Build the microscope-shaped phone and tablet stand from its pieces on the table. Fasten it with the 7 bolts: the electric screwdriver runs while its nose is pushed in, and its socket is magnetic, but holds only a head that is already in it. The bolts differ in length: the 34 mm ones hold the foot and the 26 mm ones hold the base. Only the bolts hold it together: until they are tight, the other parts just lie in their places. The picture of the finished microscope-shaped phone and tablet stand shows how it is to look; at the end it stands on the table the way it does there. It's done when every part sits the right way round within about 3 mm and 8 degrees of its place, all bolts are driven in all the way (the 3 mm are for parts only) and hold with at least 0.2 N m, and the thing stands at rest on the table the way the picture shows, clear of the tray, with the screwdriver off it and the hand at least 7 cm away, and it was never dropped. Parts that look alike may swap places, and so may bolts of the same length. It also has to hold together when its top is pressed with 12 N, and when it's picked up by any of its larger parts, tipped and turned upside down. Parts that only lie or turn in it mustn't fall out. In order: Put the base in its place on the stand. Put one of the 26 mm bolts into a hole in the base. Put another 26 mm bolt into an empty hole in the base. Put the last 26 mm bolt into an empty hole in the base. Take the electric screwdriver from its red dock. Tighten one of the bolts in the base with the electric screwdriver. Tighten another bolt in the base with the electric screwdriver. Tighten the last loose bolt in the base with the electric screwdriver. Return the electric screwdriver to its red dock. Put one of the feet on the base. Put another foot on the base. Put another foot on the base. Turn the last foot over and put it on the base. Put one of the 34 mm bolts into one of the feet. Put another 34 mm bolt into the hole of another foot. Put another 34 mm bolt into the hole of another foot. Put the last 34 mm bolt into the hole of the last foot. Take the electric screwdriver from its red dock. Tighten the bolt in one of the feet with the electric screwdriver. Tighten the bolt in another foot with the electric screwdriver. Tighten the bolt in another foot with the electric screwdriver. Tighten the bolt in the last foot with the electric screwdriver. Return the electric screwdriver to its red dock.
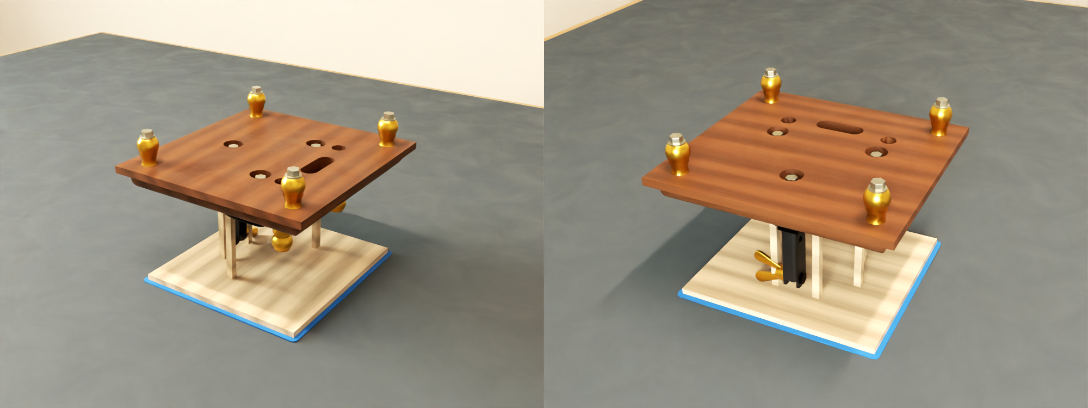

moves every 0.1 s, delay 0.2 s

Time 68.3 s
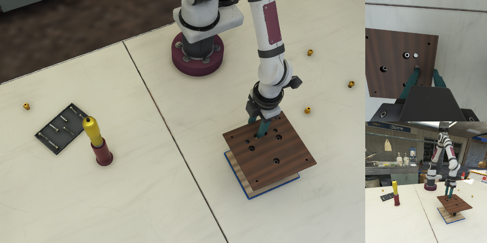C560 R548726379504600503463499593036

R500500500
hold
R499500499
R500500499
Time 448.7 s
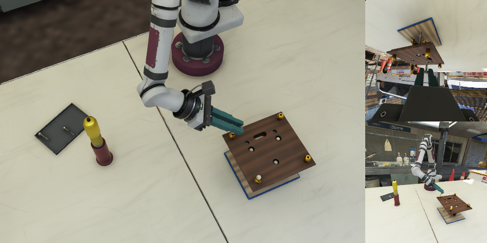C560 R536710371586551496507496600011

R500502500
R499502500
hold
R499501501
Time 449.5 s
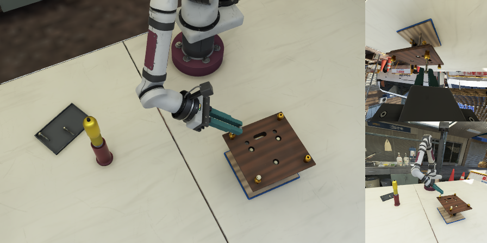C560 R536712372587549496507496600011

R498499500499500490500
R498499500499500489500
R498499500500500492500
hold
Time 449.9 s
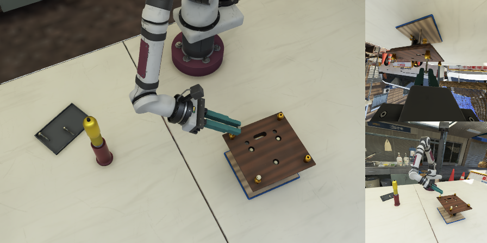C560 R535711372592538496506496600011

hold
hold
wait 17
R500500500499500496500
R498501500499500491500
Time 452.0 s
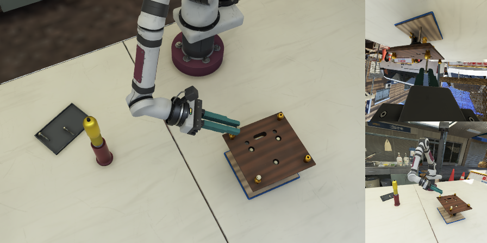C560 R535711372594533496506495600011

R496501500499500487500
R496501500499500486500
R496501500499500487500
R497502500499500489500
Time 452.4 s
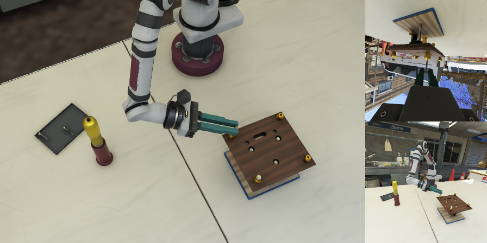C560 R534711372598520495506496600011

R498503500499501491500
R499504501499501494500
R499504501500500496500
R500504500
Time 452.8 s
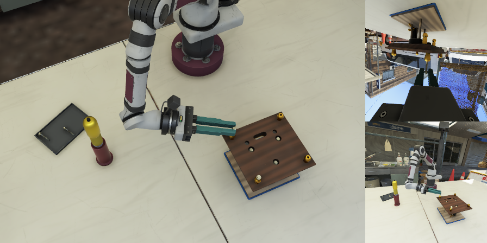C560 R533712372600506495506497600011

R500505499
R501505500
R500505500
R500504500
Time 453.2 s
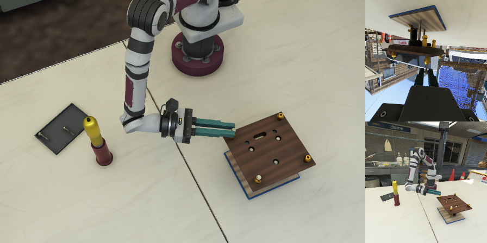C560 R533714372600503495505496600011

R500503499
R500502500
R500502500
hold
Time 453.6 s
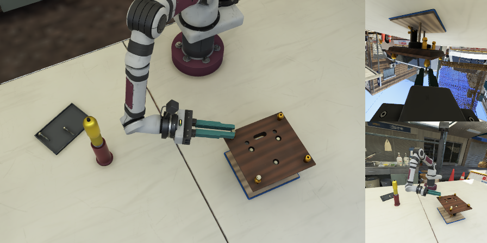C560 R533716372600503495505496600011

R500501499
R500502500
R500502501500500500514
R500501501500500500508
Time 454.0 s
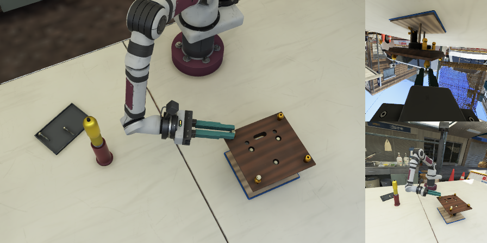C560 R533716372600503495505496600011

hold
hold
hold
hold
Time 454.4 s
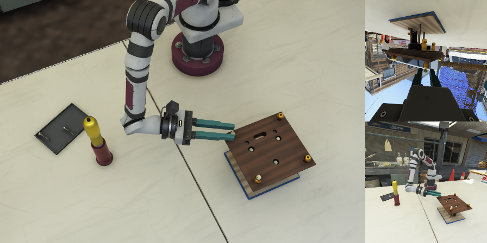C560 R533717372600503495505496600019

hold
hold
hold
hold
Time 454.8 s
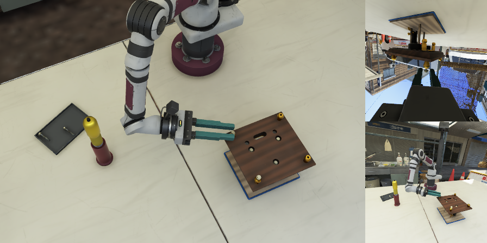C560 R533717372600503495505496600019

hold
hold
hold
hold
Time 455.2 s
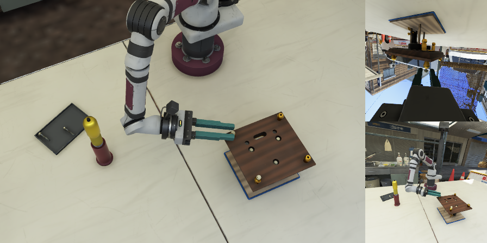C560 R533717372600503495505496600019

hold
hold
hold
hold
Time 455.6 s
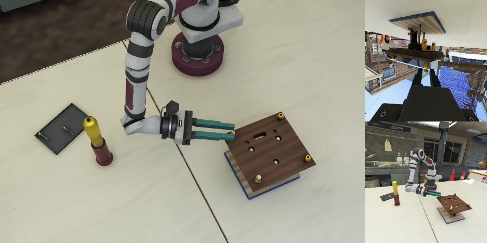C560 R533717372600503495505496600019

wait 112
R498496500
R495491501
R493482503499500501500
R494474507498499501500
R492465510494497503500
R487459511489495506500
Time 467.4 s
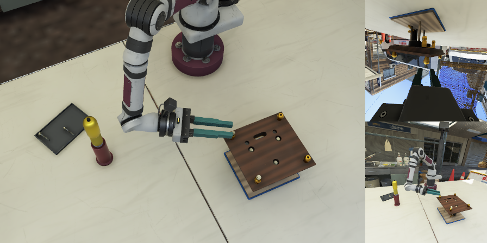C560 R531713372600504495505497600019

R480457511482492510500
R472457512477489513500
R465461511474487514500
R459466507473486515500
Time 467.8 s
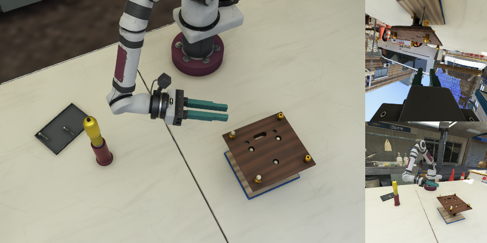C560 R526697376599513499499512599019

R454476504474484515500
R449485502474483515500
R446495502475482515500
R445502502476482515500
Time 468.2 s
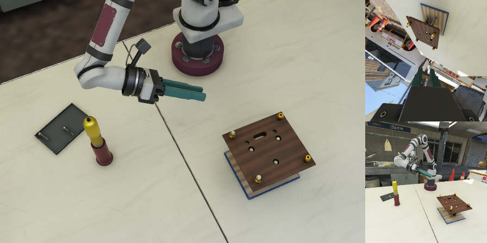C560 R510683379593536508475544586019

R444508503477481515500
R443513504477480515500
R442517506478478515500
R443519509480478516500
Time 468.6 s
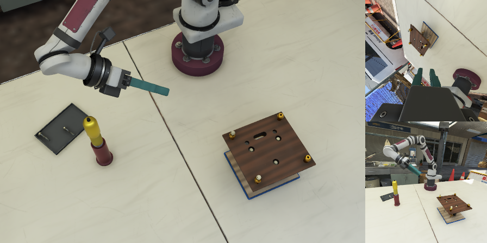C560 R487682380580558514446561558019

R445522510481477517500
R448524509482476517500
R449527509483475517500
R449530510485475517500
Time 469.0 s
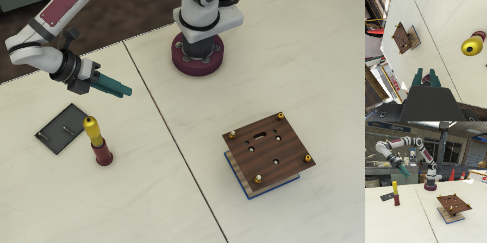C560 R465689383561578516421558519019

R452534510486475517500
R455538510488473517500
R457540510489473518500
R457541511491473518500
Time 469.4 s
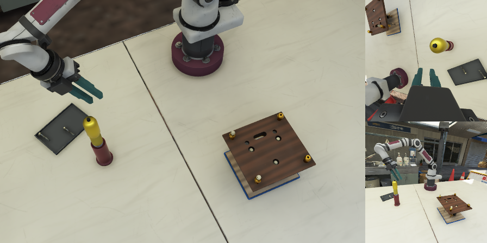C560 R445701388537592514411540478019

R459541509492473518500
R462542506494473518500
R468543502496477516500
R473544499497481513500
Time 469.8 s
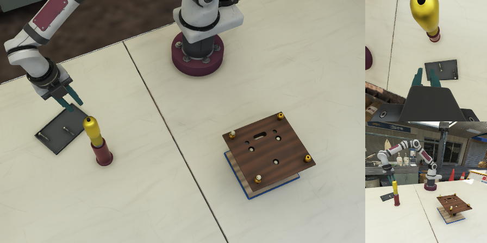C560 R429718393511599510420515442019

R479541497498487509500
R485535497499492506500
R491528497
R495522498
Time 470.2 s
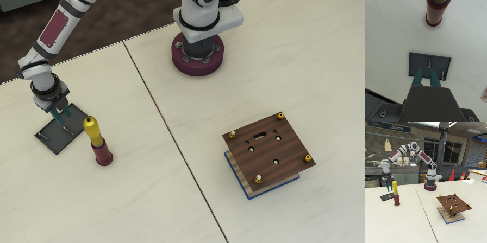C560 R418736393492600506438500422019

R498515499
hold
hold
hold
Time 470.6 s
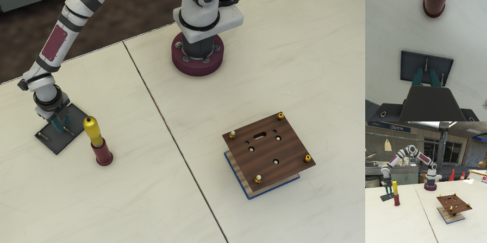C560 R415745393490599506440499420019

hold
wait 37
R500502500
R499505501
R499507501
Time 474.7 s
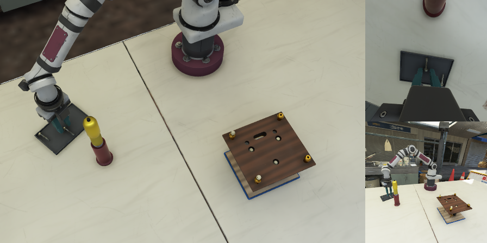C560 R415745392489599506440498420019

R499507501
R499505501
R499503500
hold
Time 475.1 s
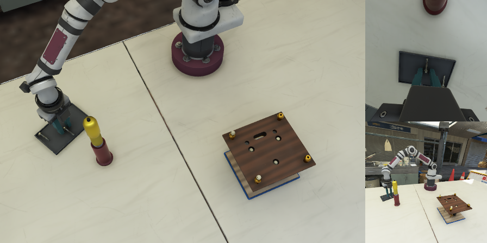C560 R415748393489599506440498420019

R500501500
R500501500500500500481
hold
hold
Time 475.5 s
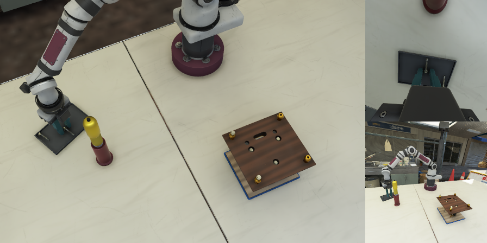C560 R415749393489599506440498420019

hold
hold
R500497500
R500493500
R501487500
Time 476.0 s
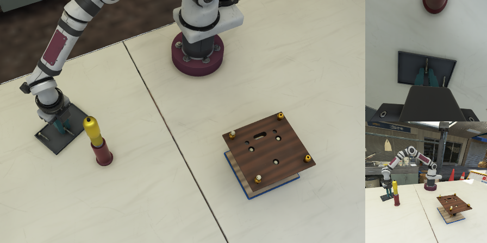C560 R415749393489599506440498420011

R502482500
R502484500
R501492500500500500500
hold
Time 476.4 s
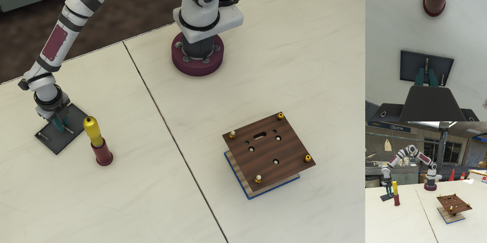C560 R415744393489599505440498420011

hold
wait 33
R500499500
R502493501
R506485502
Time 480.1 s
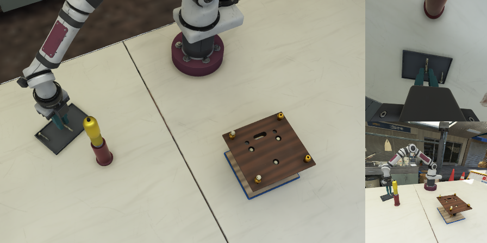C560 R415742393489599505440498420011

R512475504500498501500
R519468504500496503500
R526463501500493505500
R532460497500491507500
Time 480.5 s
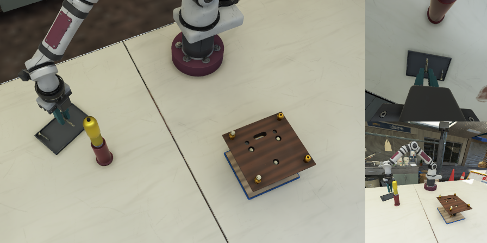C560 R419734394487599505441496419011

R537461493500489508500
R541464490500488509500
R543467487499487509500
R544469486499487509500
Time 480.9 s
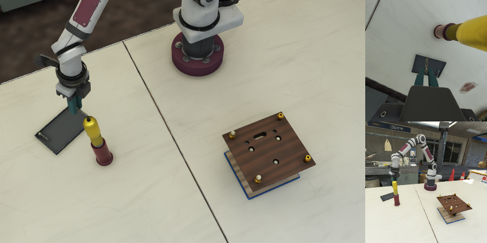C560 R432719392475597501453489412011

R544472486499487509500
R544475487500487510500
R545477487499487510500
R547478487499487509500
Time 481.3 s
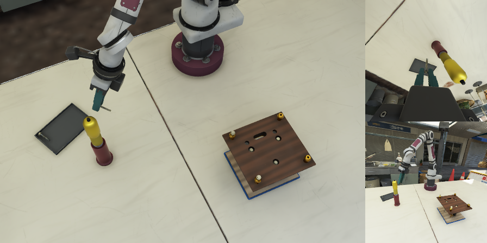C560 R449707387461592494472482406011

R549480488499487509500
R550483490499487509500
R551486493499487509500
R552487494500487509500
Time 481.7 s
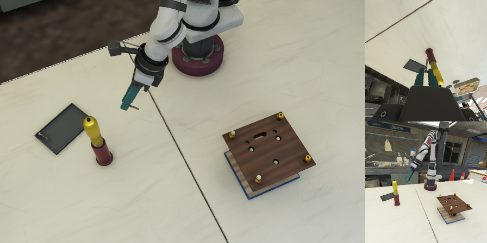C560 R468698383449585485493478403011

R552488495500487510500
R553490497499486510500
R554492500499486509500
R555494502499487509500
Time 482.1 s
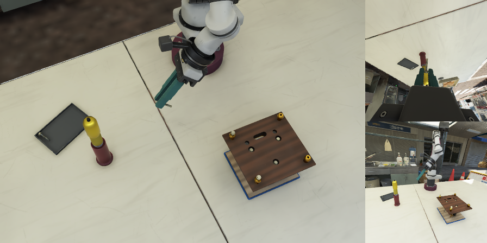C560 R489692381441576474514478404011

R556495504500487509500
R556496506500487510500
R553500507500487510500
R550504507499487510500
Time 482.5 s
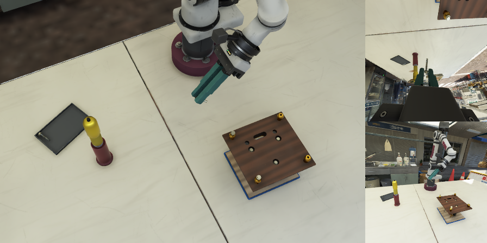C560 R511689382436566461535480409011

R551507509499487509500
R554509512500487509500
R555513512500487510500
R553518510500487510500
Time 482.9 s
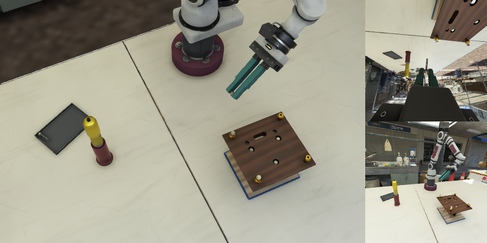C560 R532691386435556448554485417011

R549523505500489508500
R543525498500491506500
R533524492500494503500
R524521489500496501500
